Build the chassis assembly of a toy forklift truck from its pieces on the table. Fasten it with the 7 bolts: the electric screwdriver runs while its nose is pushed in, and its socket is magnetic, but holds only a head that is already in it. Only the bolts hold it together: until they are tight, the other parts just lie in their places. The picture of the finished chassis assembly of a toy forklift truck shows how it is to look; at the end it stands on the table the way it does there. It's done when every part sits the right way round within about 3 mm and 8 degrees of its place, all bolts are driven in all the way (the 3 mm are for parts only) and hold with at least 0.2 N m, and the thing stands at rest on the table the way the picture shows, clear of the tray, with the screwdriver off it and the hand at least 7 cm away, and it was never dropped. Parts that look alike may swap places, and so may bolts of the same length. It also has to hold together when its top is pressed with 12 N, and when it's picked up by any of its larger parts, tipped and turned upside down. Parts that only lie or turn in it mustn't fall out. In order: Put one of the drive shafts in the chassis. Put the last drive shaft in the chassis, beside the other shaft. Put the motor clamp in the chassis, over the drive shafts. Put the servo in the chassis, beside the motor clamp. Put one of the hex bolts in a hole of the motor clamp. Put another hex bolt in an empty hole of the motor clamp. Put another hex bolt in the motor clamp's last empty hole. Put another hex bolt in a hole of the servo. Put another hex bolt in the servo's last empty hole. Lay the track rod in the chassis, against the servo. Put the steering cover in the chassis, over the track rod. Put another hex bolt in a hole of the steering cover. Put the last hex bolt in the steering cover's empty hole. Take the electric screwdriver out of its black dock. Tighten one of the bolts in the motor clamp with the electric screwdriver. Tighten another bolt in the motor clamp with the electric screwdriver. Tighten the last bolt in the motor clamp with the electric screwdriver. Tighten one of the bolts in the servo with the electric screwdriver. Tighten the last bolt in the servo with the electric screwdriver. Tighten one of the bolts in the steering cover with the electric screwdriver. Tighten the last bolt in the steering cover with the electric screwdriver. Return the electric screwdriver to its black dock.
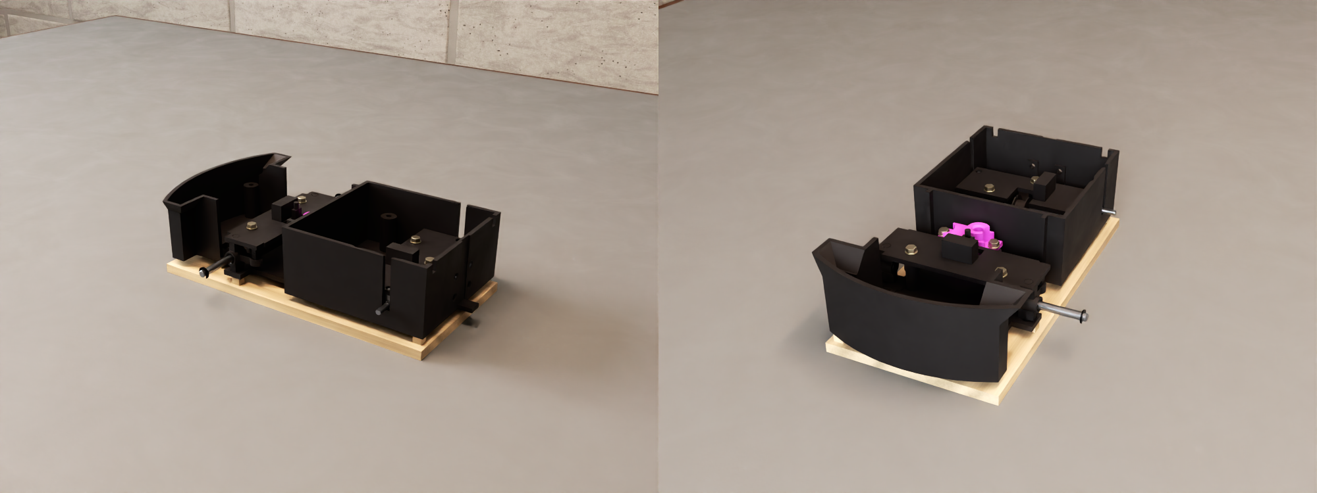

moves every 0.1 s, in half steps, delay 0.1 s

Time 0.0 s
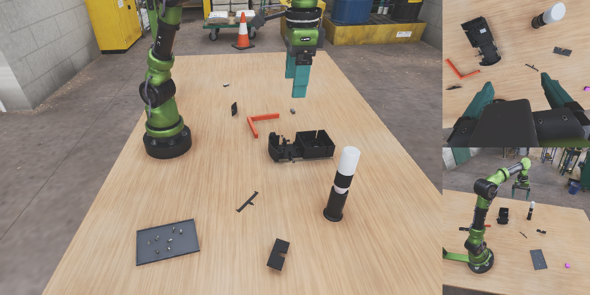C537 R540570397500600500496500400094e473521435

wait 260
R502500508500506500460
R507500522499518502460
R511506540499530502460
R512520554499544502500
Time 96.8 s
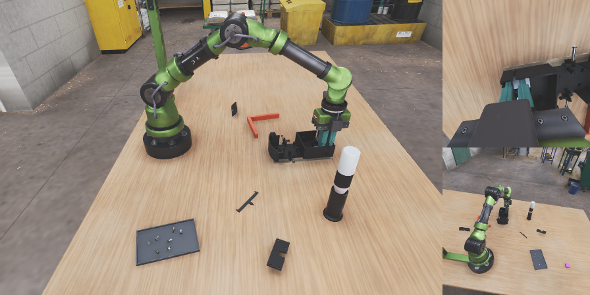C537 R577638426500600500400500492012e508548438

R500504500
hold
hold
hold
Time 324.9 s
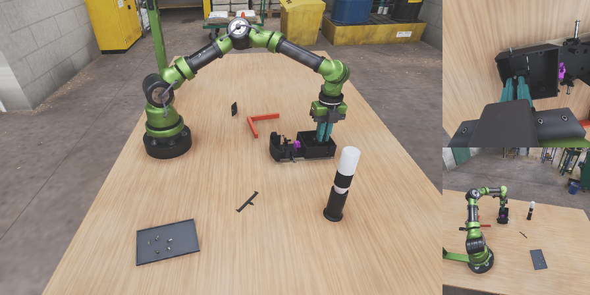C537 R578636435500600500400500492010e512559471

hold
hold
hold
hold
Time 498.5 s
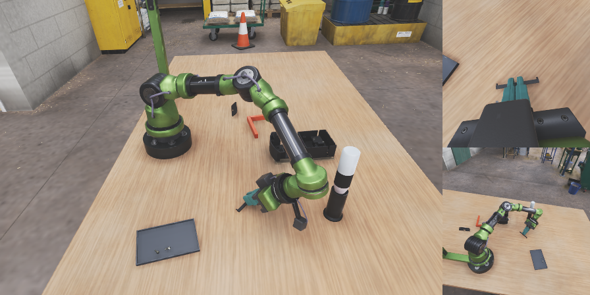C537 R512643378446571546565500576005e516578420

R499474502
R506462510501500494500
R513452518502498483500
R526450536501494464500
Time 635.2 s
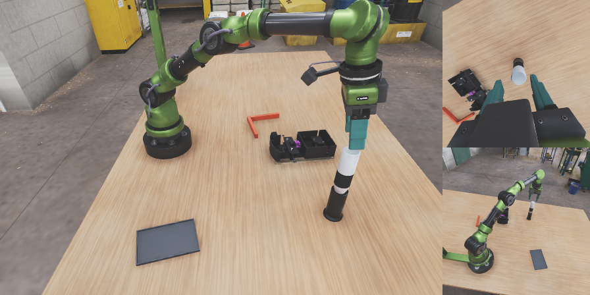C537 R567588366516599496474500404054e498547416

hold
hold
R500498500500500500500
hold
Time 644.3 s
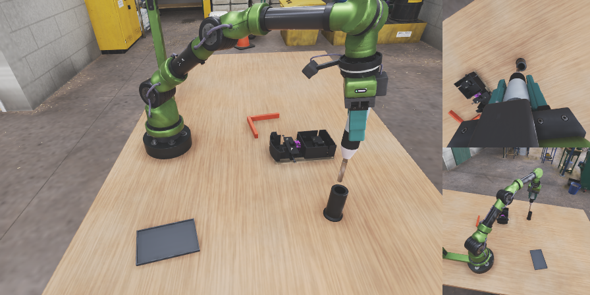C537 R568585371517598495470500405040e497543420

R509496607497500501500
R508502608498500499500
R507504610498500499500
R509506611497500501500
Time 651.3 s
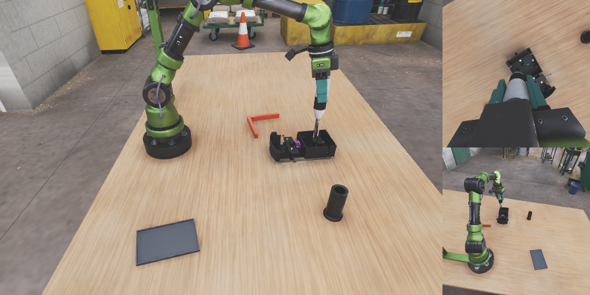C537 R574602440517598489470494405040e489528454

R499506497
R499512497
R498516499
R502512501
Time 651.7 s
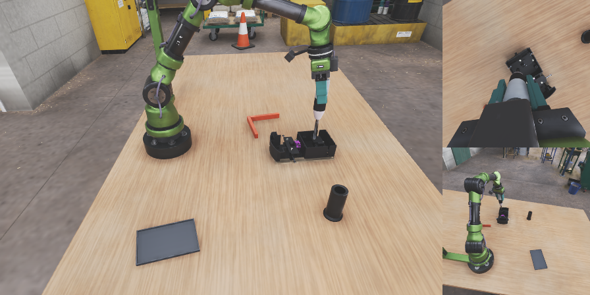C537 R574603440517598488470494405040e489528454

hold
hold
hold
hold
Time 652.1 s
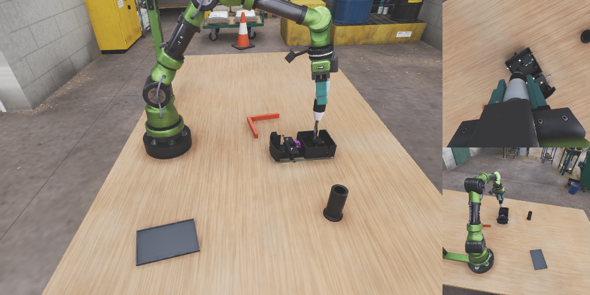C537 R574603440516598488470493405040e489528454

hold
hold
hold
hold
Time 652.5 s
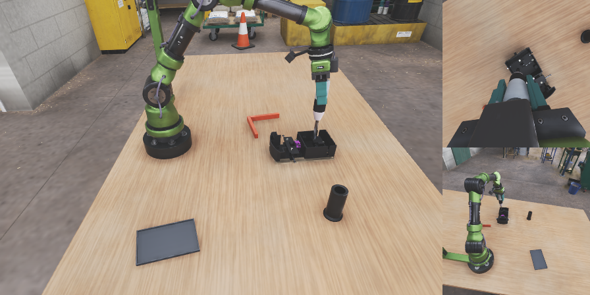C537 R574603440516598488470493405040e489528454

hold
hold
hold
hold
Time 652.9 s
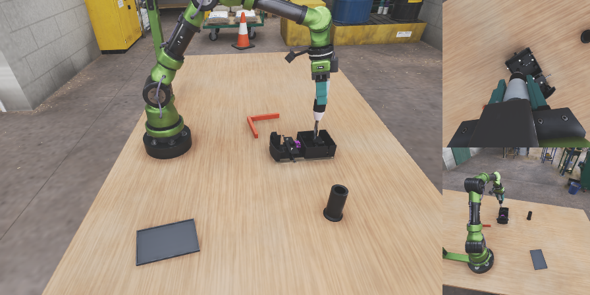C537 R574603440516598488470493405040e489528454

hold
hold
hold
hold
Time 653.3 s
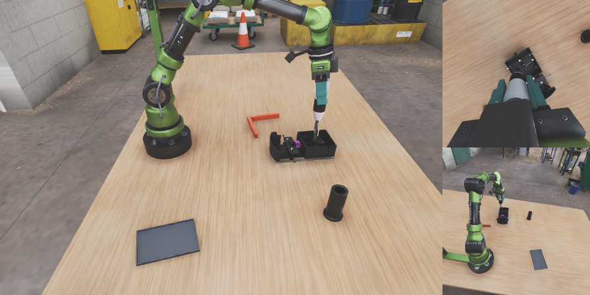C537 R574603440516598488470493405040e489528454

hold
hold
hold
hold
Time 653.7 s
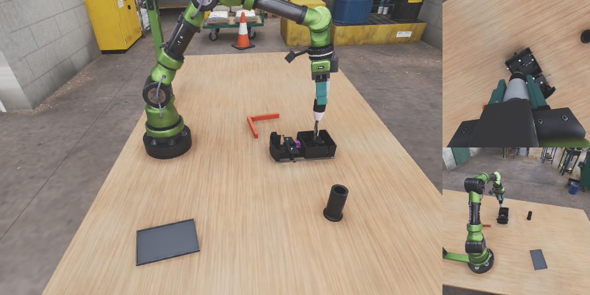C537 R574603440516598488470493405040e489528454

hold
hold
hold
hold
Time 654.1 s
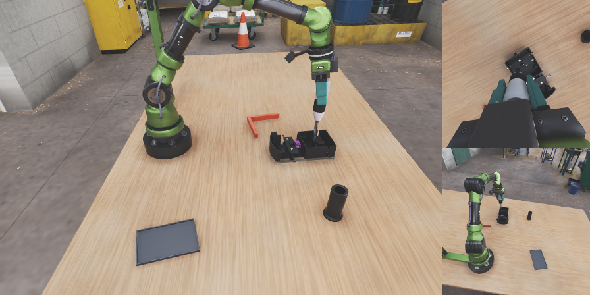C537 R574603440516598488470493405040e489528454

hold
hold
hold
hold
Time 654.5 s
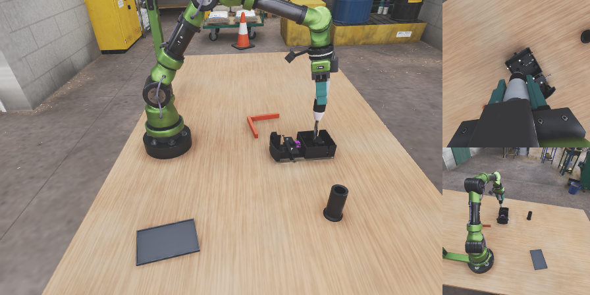C537 R574603440516598488470493405040e489528454

hold
hold
hold
hold
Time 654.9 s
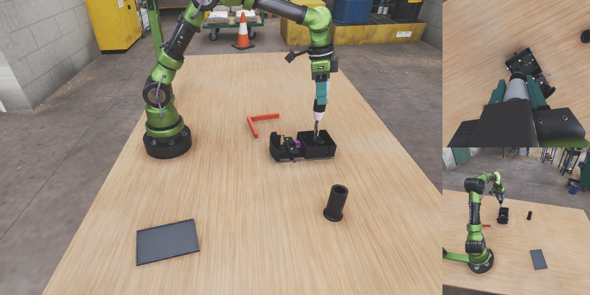C537 R574603440516598488470493405040e489528454

hold
hold
hold
hold
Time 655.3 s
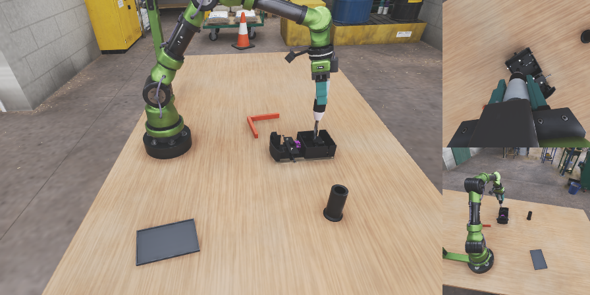C537 R574603440516598488470493405040e489528454

hold
hold
hold
hold
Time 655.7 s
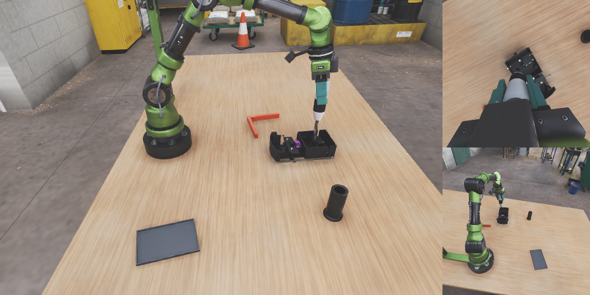C537 R574603440516598488470493405040e489528454

hold
hold
hold
hold
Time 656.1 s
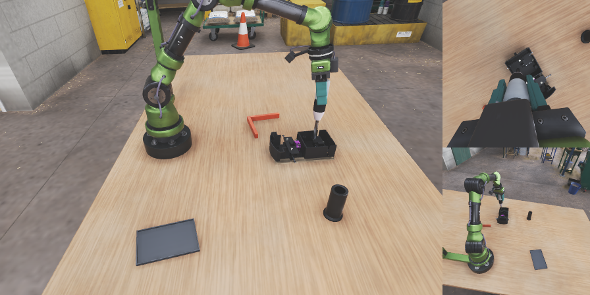C537 R574603440516598488470493405040e489528454

hold
hold
hold
hold
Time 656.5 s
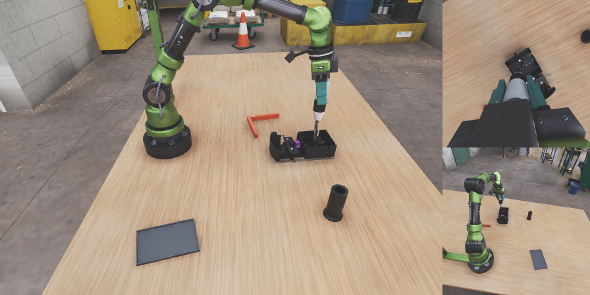C537 R574603440516598488470493405040e489528454

hold
R500508500
hold
hold
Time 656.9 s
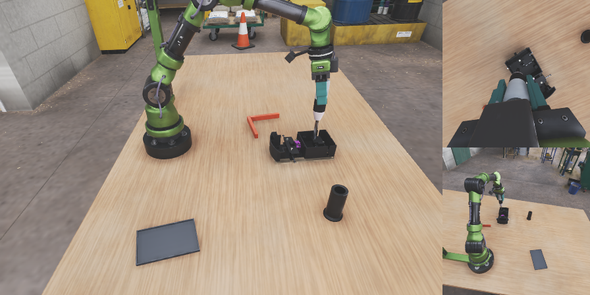C537 R574603440516598488470493405040e489528454

hold
hold
hold
hold
hold
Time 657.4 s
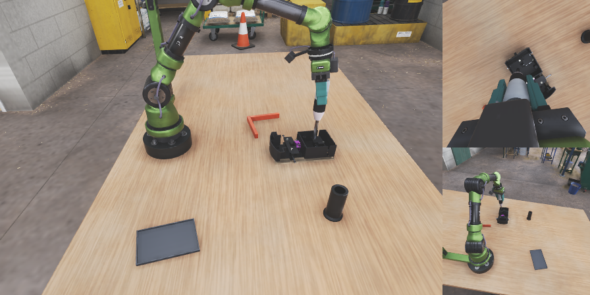C537 R574603440516598488470494405040e489528454

hold
hold
hold
hold
hold
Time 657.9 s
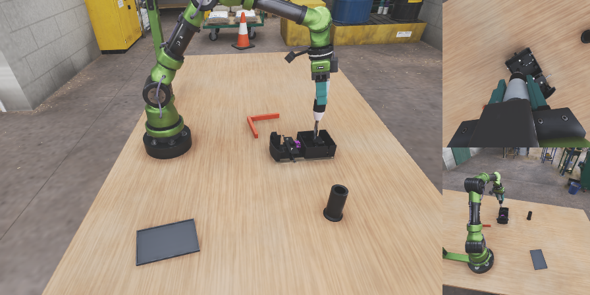C537 R574603440516598488470494405040e489528454

hold
hold
R499508497504500497500
R498506490509500496500
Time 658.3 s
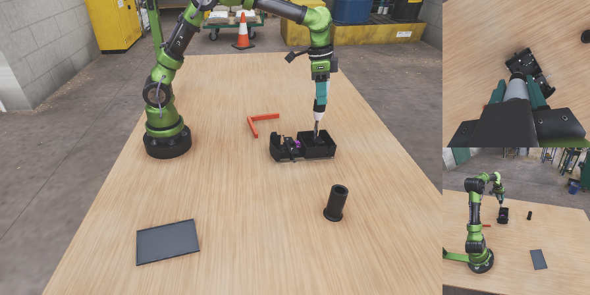C537 R574603440516598488470494405040e489528454

R498506487512500495500
hold
hold
hold
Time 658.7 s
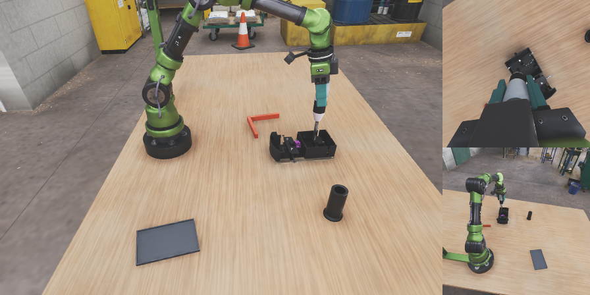C537 R573603438518598494469499405040e488527451

R500508500
hold
hold
hold
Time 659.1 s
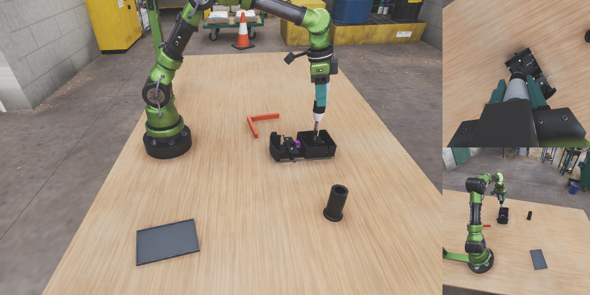C537 R573603438518598494470499405040e488527451

hold
hold
hold
hold
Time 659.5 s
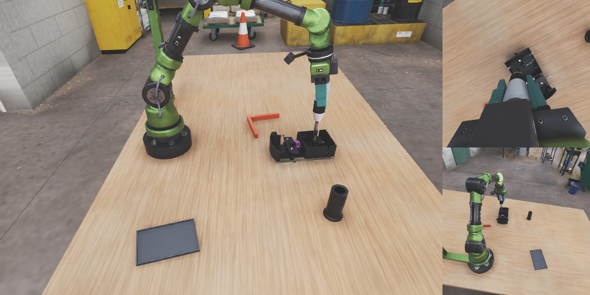C537 R573603438518598494469500405040e488527451

hold
hold
hold
hold
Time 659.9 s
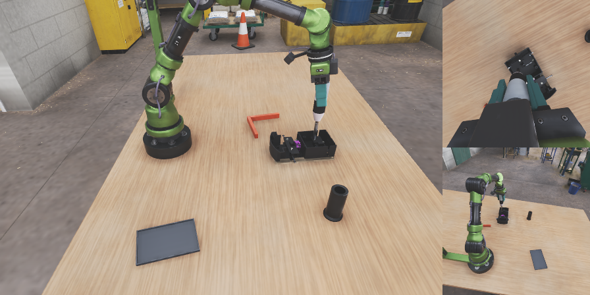C537 R573603438518598494469500405040e488527451

hold
hold
hold
hold
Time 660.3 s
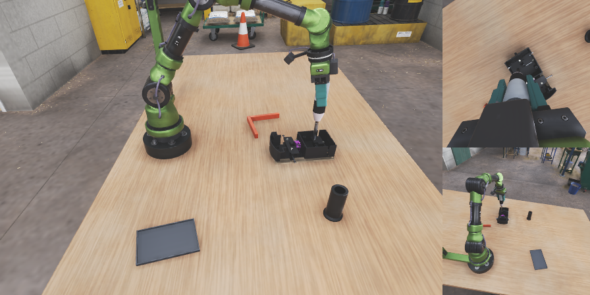C537 R573603438518598494469499405040e488527451

hold
hold
hold
hold
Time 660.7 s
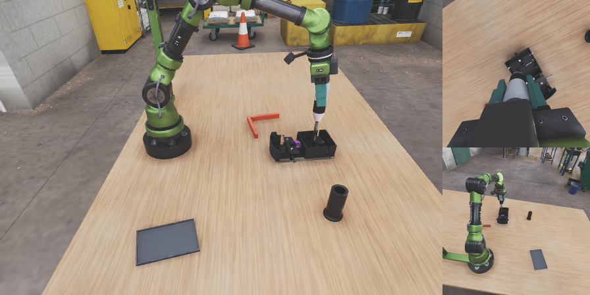C537 R573603438518598494469500405040e488527451

hold
hold
hold
hold
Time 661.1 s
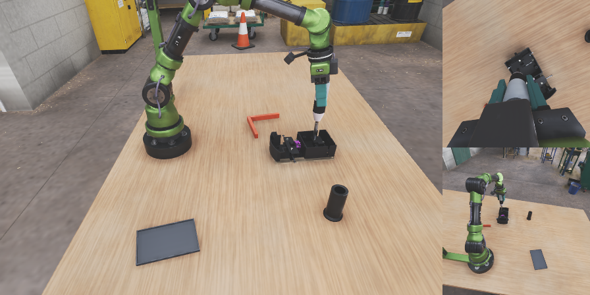C537 R573603438518598494469500405040e488527451

hold
hold
hold
hold
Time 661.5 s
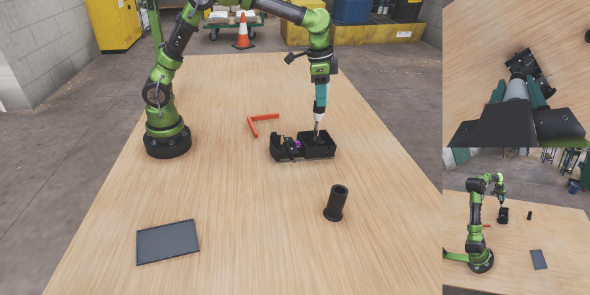C537 R573603438518598494469500405040e488527451

hold
hold
hold
hold
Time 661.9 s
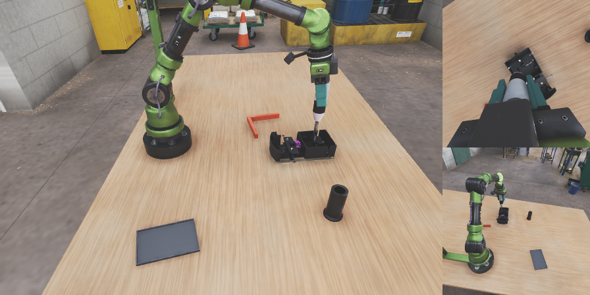C537 R573603438518598494469500405040e488527451

hold
hold
hold
hold
hold
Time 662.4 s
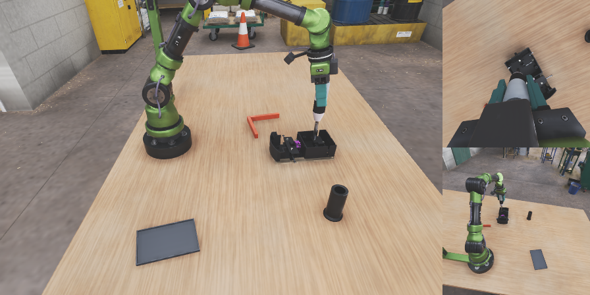C537 R573603438518598494469500405040e488527451

hold
hold
hold
hold
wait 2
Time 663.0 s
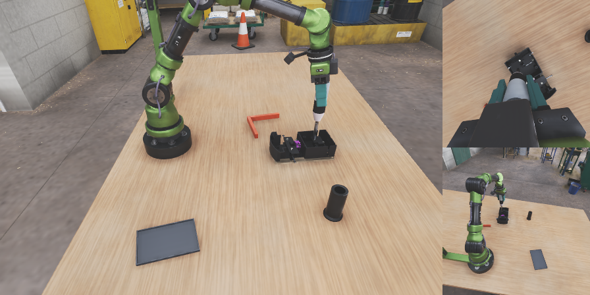C537 R573603438518598494469500405040e488527451

hold
hold
hold
hold
hold
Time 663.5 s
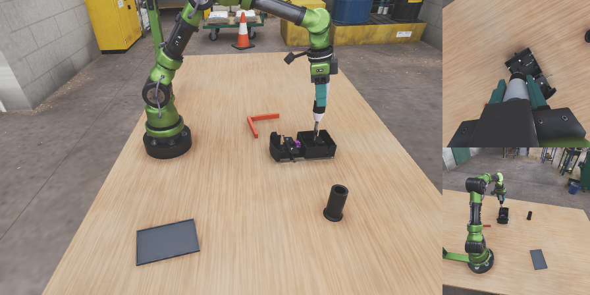C537 R573603438518598494469500405040e488527451

hold
hold
hold
hold
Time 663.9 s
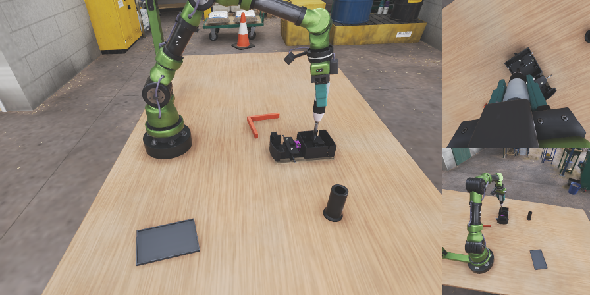C537 R573603438518598494470499405040e488527451

hold
hold
hold
hold
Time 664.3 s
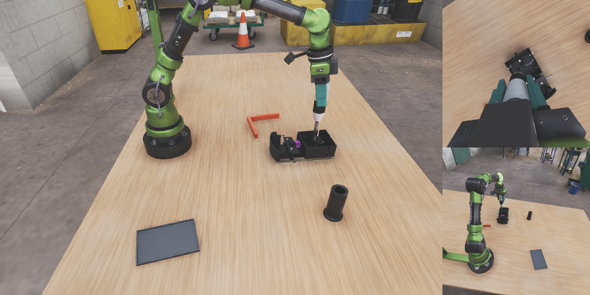C537 R573603438519598494470500405040e488527451

hold
hold
hold
hold
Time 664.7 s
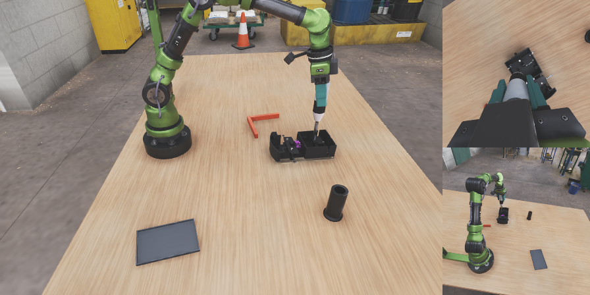C537 R573603438519598494470500405040e488527451

hold
hold
R498508499503500499500
R497508494506500497500
R494508490509500496500
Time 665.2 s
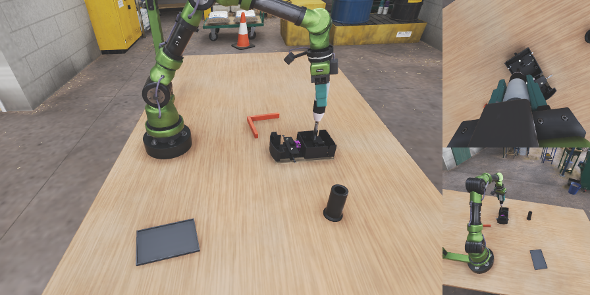C537 R573603437519598495469501405040e487527450

hold
R498510499
R498508499
hold
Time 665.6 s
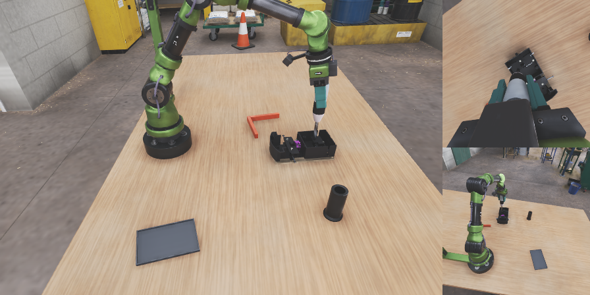C537 R573603436521598498470505405040e486526449

hold
hold
hold
hold
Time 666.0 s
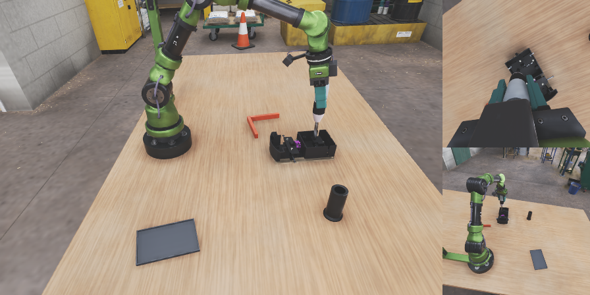C537 R573603436521598498470505405040e486526449

hold
hold
hold
hold
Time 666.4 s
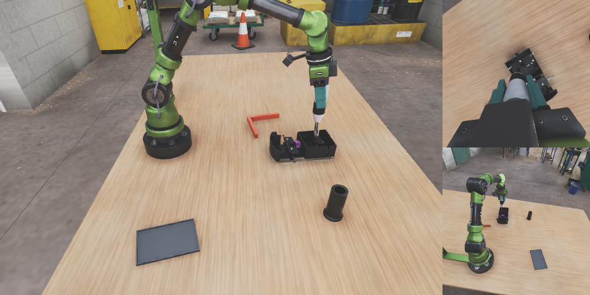C537 R573603436521598498470505405040e486526449

hold
hold
hold
hold
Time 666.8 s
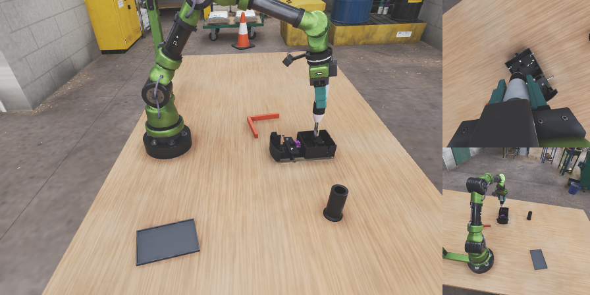C537 R573603436521598498470505405040e486526449

hold
hold
hold
hold
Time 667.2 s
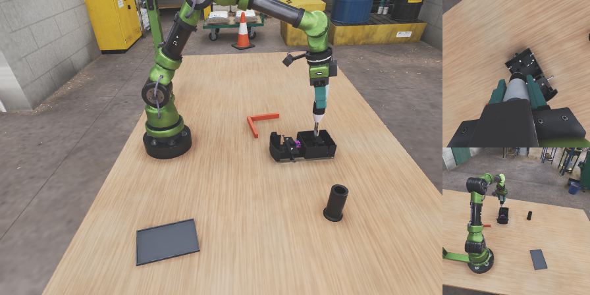C537 R573603436521598498470505405040e486526449

hold
hold
hold
hold
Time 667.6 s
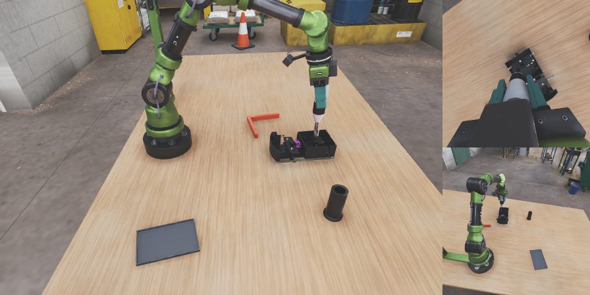C537 R573603436521598498470505405040e486526449

hold
hold
hold
hold
hold
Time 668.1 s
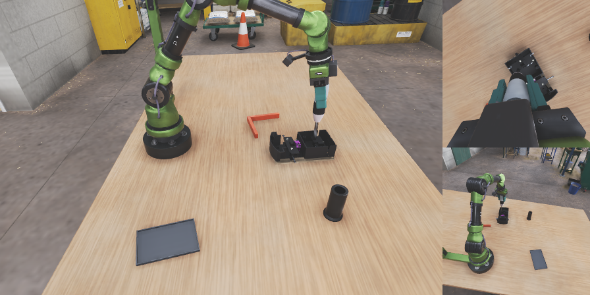C537 R573603436521598498470505405040e486526449

hold
hold
hold
hold
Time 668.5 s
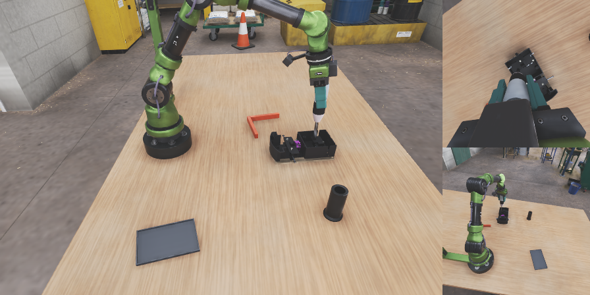C537 R573603436521598498470505405040e486526449

hold
hold
hold
hold
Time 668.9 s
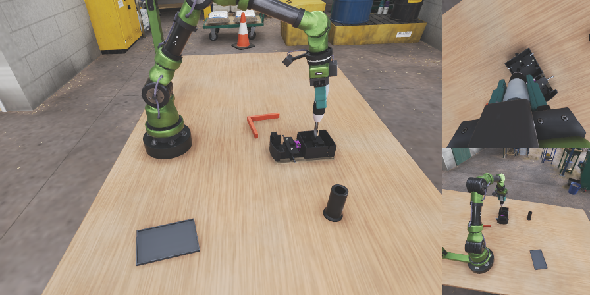C537 R573603436521598498470505405040e486526449

hold
hold
hold
hold
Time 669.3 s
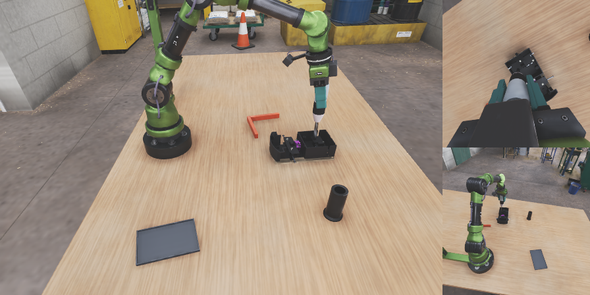C537 R573603436521598498470505405040e486526449

hold
R502508501497500505500
R505508503496500507500
R505508503496500507500
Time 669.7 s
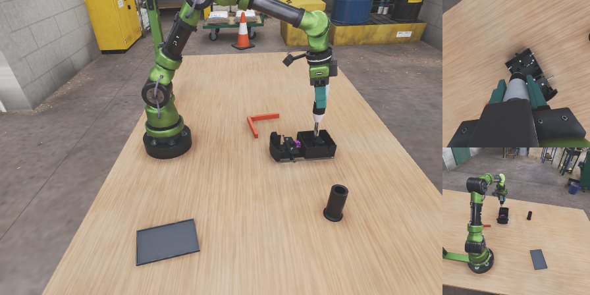C537 R573603437520598497470504405040e488527450

R503508504497500505500
hold
hold
R497508501499500502500
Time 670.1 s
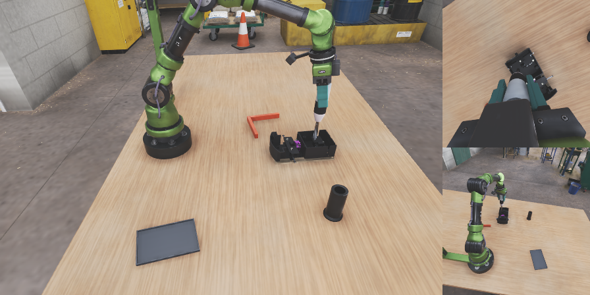C537 R574603437518598496469501405040e489528450

hold
R500508500
hold
hold
